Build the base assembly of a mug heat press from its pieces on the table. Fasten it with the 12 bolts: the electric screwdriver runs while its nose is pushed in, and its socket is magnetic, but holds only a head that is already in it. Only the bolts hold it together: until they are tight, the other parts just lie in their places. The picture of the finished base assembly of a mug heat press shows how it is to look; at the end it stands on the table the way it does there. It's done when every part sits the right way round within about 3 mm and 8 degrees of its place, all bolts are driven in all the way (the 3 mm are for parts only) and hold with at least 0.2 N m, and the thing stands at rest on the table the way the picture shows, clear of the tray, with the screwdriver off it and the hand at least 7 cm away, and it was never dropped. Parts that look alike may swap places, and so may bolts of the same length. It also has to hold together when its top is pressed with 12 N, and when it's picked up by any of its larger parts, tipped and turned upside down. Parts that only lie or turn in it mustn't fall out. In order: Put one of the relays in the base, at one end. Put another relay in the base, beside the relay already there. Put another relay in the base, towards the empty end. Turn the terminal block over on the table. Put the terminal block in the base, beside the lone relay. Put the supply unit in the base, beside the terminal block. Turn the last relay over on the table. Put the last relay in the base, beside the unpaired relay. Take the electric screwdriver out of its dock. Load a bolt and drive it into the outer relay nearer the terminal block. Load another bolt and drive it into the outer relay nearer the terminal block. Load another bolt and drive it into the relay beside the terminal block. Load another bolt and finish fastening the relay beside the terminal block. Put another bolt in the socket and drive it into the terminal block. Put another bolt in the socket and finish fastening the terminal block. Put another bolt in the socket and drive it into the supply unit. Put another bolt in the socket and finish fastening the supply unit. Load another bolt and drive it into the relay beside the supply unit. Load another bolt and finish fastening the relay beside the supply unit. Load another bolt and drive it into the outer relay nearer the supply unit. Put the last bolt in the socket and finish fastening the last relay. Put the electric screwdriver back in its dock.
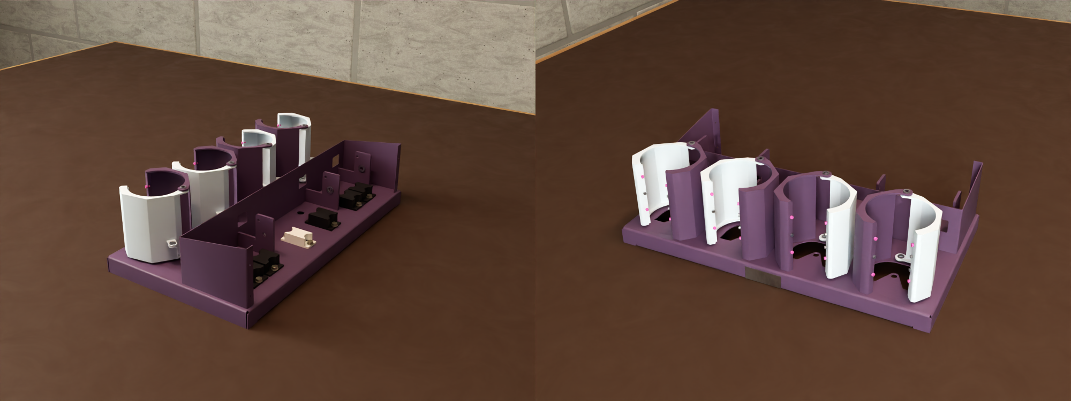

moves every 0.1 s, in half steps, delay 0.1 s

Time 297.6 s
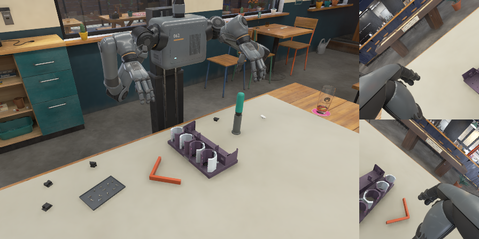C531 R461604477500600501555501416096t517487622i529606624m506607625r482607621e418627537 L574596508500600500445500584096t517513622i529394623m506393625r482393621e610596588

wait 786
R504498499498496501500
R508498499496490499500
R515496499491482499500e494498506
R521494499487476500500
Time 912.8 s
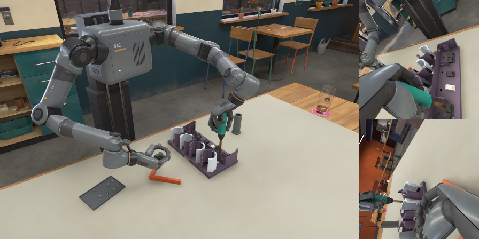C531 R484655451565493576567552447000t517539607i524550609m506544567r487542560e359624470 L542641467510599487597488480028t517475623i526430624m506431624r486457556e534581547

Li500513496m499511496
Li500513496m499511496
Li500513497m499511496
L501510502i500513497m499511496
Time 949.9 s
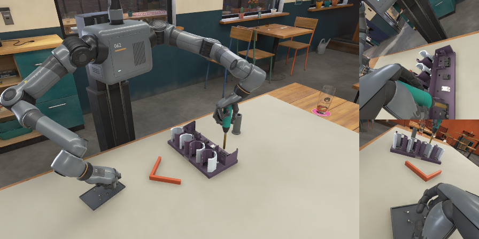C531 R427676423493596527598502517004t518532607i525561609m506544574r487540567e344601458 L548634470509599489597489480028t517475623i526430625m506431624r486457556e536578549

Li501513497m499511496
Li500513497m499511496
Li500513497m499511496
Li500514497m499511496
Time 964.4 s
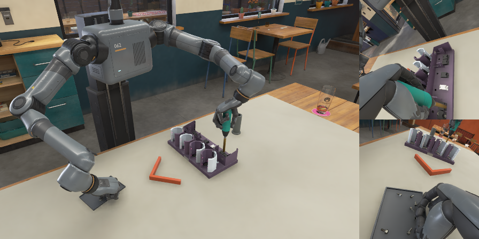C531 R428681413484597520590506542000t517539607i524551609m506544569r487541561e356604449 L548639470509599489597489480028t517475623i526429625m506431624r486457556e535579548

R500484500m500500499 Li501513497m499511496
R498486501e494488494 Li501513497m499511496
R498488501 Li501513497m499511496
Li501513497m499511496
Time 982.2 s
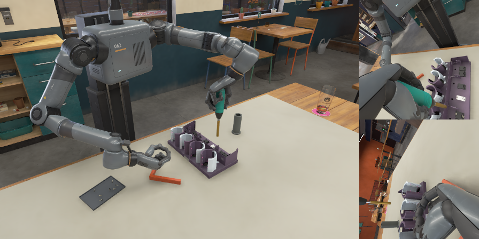C531 R484655451564493576568552448000t518539607i524550609m506544568r487542560e359623469 L536613468510599489599488489028t517475623i526429624m506431624r486457556e539570552

R501500502 L410456485500490500500i501513497m499511496
R505500509 L406466486501490502500i501513497m499511496e497488492
R512498515 L404478485499490503500i501513497m499511496
R521498524 L404494485498490501500i501513497m499511496
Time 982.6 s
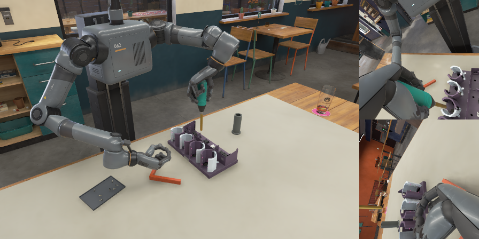C531 R484655451564493576568552448000t518539607i524550609m506544568r487542560e359622469 L517604465512599491599488497028t517475623i526429624m506431624r486457556e539568551

R526500533 L408508485500490500500i501513497m499511496
R527500535 L423516487501490502500i501513497m499511496
R526500531 L439520489499492503500i501513497m499511496
R521500524t500502498 L459520493498496501500i501513497m499511496e497506492
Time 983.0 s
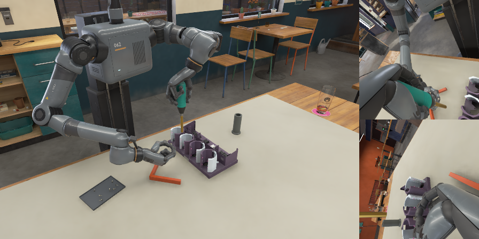C531 R489655458564493576568552448000t518539607i524550609m506544568r487542560e361623469 L498605461512599492599488505028t517475623i526429624m506431624r486457556e537569547

R512498517 L478516497500498500500i501513497m499511496
R505498507 L491508499500498500500i501513497m499511496
Ri500499499 L496500499i501513497m499511496
Li501513497m499511496
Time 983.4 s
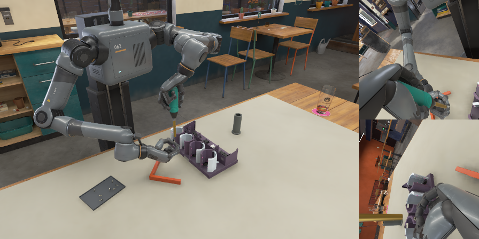C531 R493655461564493576568552448000t517539607i524550609m506544568r487542560e362625468 L492609460512599492599488507028t517475623i526429624m506431624r486457556e536570546

R499500503 Li501513497m499511496
Li501513497m499511496
Li501513497m499511496
Li501513497m499511496
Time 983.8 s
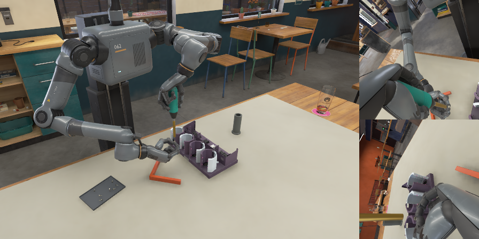C531 R493655461564493576568552448000t517539607i524550608m506544568r487542560e362625469 L492609460512599492599488507028t517475623i526429624m506431624r486457556e536570546

Li501513497m499511496
Li501513497m499511496
Li501513497m499511496
Li501513497m499511496
Li501513497m499511496
Li501513497m499511496
Li501513497m499511496
Rt501502499 Li501513497m499511496
Li501513497m499511496
Li501513497m499511496
Li501513497m499511496
Li501513497m499511496
Li501513497m499511496
Li501513497m499511496
Li501513497m499511496
Li501513497m499511496
Li501513497m499511496
Li501513497m499511496
Li501513497m499511496
Li501513497m499511496
Li501513497m499511496
Li501513497m499511496
Li501513497m499511496
Li501513497m499511496
Li501513497m499511496
Lt503473491i501513497m499511496
Li501513497m499511496
Li501513497m499511496
Li501513497m499511496
Li501514497m499511496
Li501514497m499511496
Li501513497m499511496
Li501513496m499511496
Li501513496m499511496
Li501513497m499511496
Li501513497m499511496
Rt502502499 Li501513497m499511496
Li501514497m499511496
Li501514497m499511496
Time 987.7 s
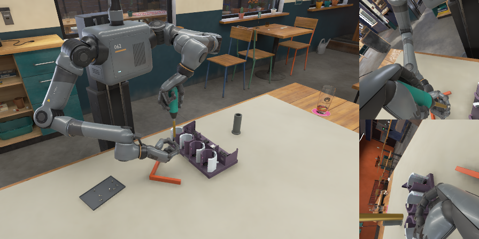C531 R493655461564493576568552448000t517539607i524550609m506544568r487542560e362625469 L492609460512599492599488507028t517475623i526429624m506431624r486457556e536570546

Li501513497m499511496
Li501513497m499511496
Li501513496m499511496
Li501513496m499511496
Li501513497m499511496
Li501513497m499511496
Li501513497m499511496
Li501514497m499511496
Li501514497m499511496
Li501513497m499511496
Li501513497m499511496
Li501513497m499511496
Li501513497m499511496
Li501513497m499511496
Li501513497m499511496
Li501513497m499511496
Li501513497m499511496
Li501513497m499511496
Li501513497m499511496
Li501513497m499511496
Li501513497m499511496
Li501513497m499511496
Rt501502499 Li501513497m499511496
Li501513497m499511496
Li501513497m499511496
L501500502i501513497m499511496
L499506503500498500500i501513497m499511496
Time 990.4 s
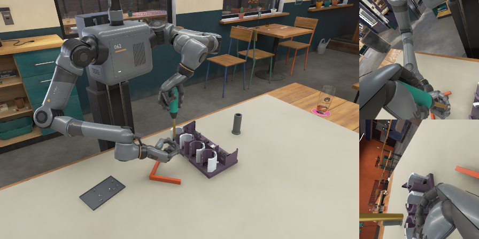C531 R493655461564493576568552448000t518539607i524551609m506544568r487542560e362625469 L492609460512599492599488507028t517475623i526429624m506431624r486457556e536570546

L499512503i501513497m499511496
L499516504500496500500i501513497m499511496
L499518504i501513497m499511496
L499516503i501513497m499511496
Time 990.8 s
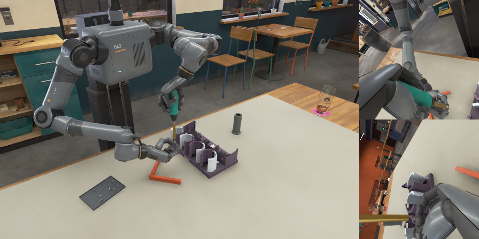C531 R493655461564493576568552448000t518539607i524551609m506544568r487542560e362625469 L492613461512599492599488510028t517475623i526429624m506431624r486457556e536572547

R500498500 L498510501i501513497m499511496
L498504501i501513497m499511496
Li501513497m499511496
L500500500i501513497m499511496
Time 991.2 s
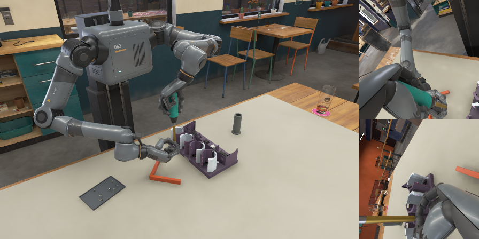C531 R493655461564493576568552448000t518539607i524551609m506544568r487542560e362625468 L492615461512599492599488510028t517475623i526429624m506431624r486457556e536573547

L501500502500498500500i501513497m499511496
L501498504500492500500i501513497m499511496
L499498504500490500500i501513497m499511496
L496498501500492500500i501514497m499511496
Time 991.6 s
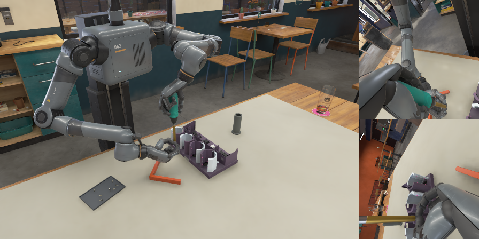C531 R493655461564493576568552448000t518539607i524551609m506544568r487542560e362625468 L492615461512599492598489513028t517475623i526429624m506431624r486457556e537574548

L497498497i501513497m499511496
L501498497500504500500i501513497m499511496
L504498501500510500500i501513496m499511496
L501498504500514500500i501513496m499511496
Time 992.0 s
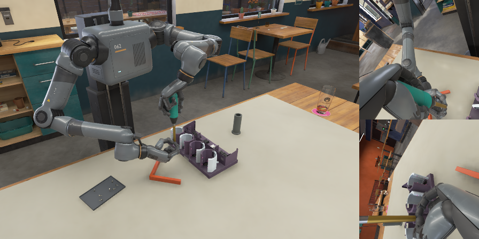C531 R493655461564493576568552448000t518539607i524551609m506544568r487542560e362625468 L492615461512599492599489512028t517475623i526429625m506431624r486457556e537574548

L498498505500514500500i501514496m499511496
L496498499500512500500i501513497m499511496
Li501513497m499511496
L499498498500500500500i501513497m499511496
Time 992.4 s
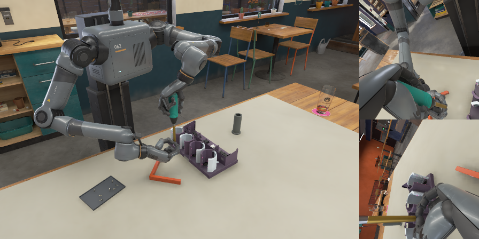C531 R493655461564493576568552448000t518539607i524551609m506544568r487542560e362625468 L491616461512599491599489504028t517475623i526430624m506431624r486457556e536574546

L503498501500494500500i501513497m499511496
L501500504500490500500i501513497m499511496
L499502503500490500500i501513497m499511496
Ri500498499 L498500501i501513497m499511496
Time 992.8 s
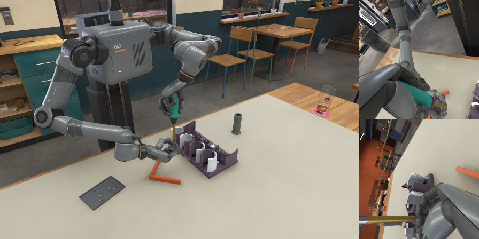C531 R493655461564493576568552448000t518539607i524551609m506544568r487542560e362625469 L492616461512599492599489509028t517475623i526429624m506431624r486457556e536574547

R500500500 L498496501i501513497m499511496
L500492500i501513497m499511496
L500488500i501513497m499511496
L498484501i501513497m499511496
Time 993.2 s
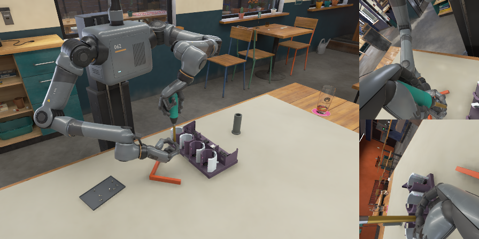C531 R493655461564493576568552448000t518538607i524551609m506544568r487542560e362625469 L492615461512599492599488510028t517475623i526429624m506431624r486457556e536574548

Rt500503499 L498486501i501513497m499511496
R498498501t500502500i500498499 Li501513497m499511496
R498500501 Li501513497m499511496
R500500500 Li501513497m499511496
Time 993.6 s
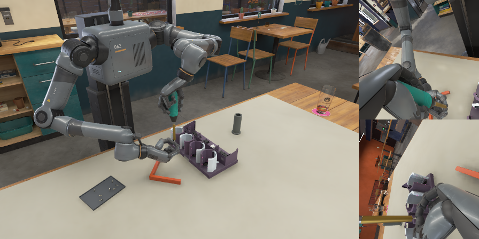C531 R493655461564493576568552448000t518539607i524550608m506544568r487542560e362625469 L492614461512599492599488510028t517475623i526429624m506431624r486457556e536573547

Li501513497m499511496
Rt500502499i500498499 Li501513497m499511496
Li501513497m499511496
Li501513497m499511496
Li501513497m499511496
Li501513497m499511496
Li501513497m499511496
Li501513497m499511496
Li501513497m499511496
Li501513497m499511496
Li501513497m499511496
Li501513497m499511496
Li501513497m499511496
Li501513497m499511496
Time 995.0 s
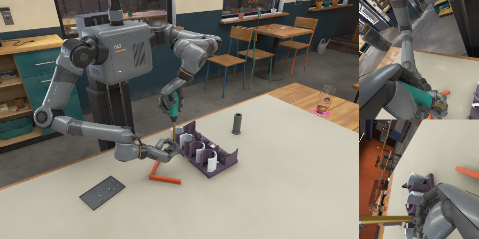C531 R493655461564493576568552448000t518540607i524549608m506544568r487542560e362625469 L492614461512599492599489510028t517475623i526429624m506431624r486457556e536573547

Li501513497m499511496
Li501513497m499511496
Li501513497m499511496
Li501513497m499511496
Li501513497m499511496
Li501513497m499511496
Li501513497m499511496
Li501513497m499511496
Li501513497m499511496
Li501513497m499511496
Li501513497m499511496
Li501513497m499511496
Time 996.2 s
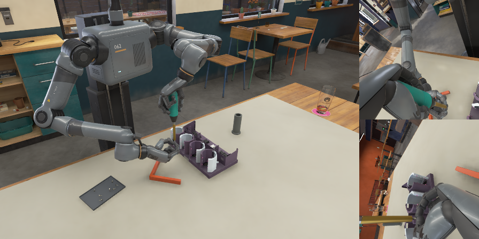C531 R493655461564493576568552448000t518540607i524549608m506544568r487542560e362625469 L492614461512599492599489510028t517475623i526429624m506431624r486457556e536573547

Li501513497m499511496
Li501513497m499511496
Li501513497m499511496
Li501513497m499511496
Li501513497m499511496
Li501513497m499511496
Li501513497m499511496
Li501513497m499511496
Li501513497m499511496
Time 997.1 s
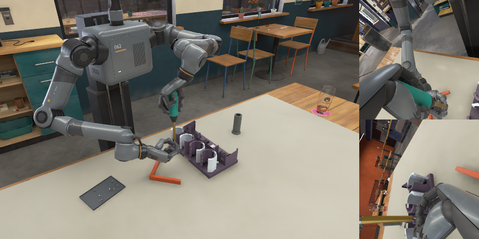C531 R493655461564493576568552448000t518540607i524549608m506544568r487542560e362625469 L492614461512599492599489510028t517475623i526429624m506431624r486457556e536573547

Li501513497m499511496
Li501513497m499511496
Li501513497m499511496
Li501513497m499511496
Li501513497m499511496
Li501513497m499511496
Li501513497m499511496
Li501513497m499511496
Li501513497m499511496
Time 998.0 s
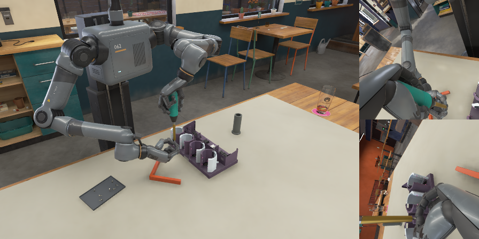C531 R493655461564493576568552448000t518540607i524549608m506544568r487542560e362625469 L492614461512599492599489510028t517475623i526429624m506431624r486457556e536573547

Li501513497m499511496
Li501513497m499511496
Li501513497m499511496
Li501513497m499511496
Li501513497m499511496
Li501513497m499511496
Li501513497m499511496
Li501513497m499511496
Li501513497m499511496
Li501513497m499511496
Li501513497m499511496
Li501513497m499511496
Li501513497m499511496
Li501513497m499511496
Li501513497m499511496
Li501513497m499511496
Li501513497m499511496
Li501513497m499511496
Li501513497m499511496
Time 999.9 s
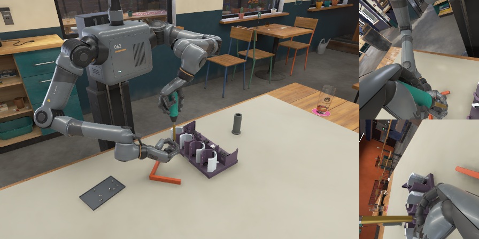C531 R493655461564493576568552448000t518540607i524549608m506544568r487542560e362625469 L492614461512599492599489510028t517475623i526429624m506431624r486457556e536573547

Li501513497m499511496
Li501513497m499511496
Li501513497m499511496
Li501513497m499511496
Li501513497m499511496
Li501513497m499511496
Li501513497m499511496
Li501513497m499511496
Li501513497m499511496
Li501513497m499511496
Li501513497m499511496
Li501513497m499511496
Li501513497m499511496
Li501513497m499511496
Li501513497m499511496
Li501513497m499511496
Li501513497m499511496
Li501513497m499511496
Li501513497m499511496
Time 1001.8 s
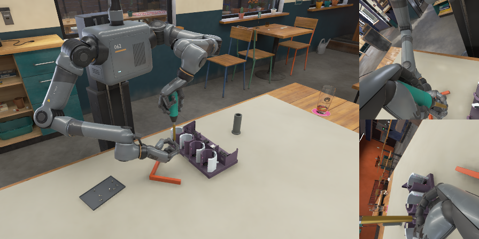C531 R493655461564493576568552448000t518540607i524549608m506544568r487542560e362625469 L492614461512599492599489510028t517475623i526429624m506431624r486457556e536573547

Li501513497m499511496
Li501513497m499511496
Li501513497m499511496
Li501513497m499511496
Li501513497m499511496
Li501513497m499511496
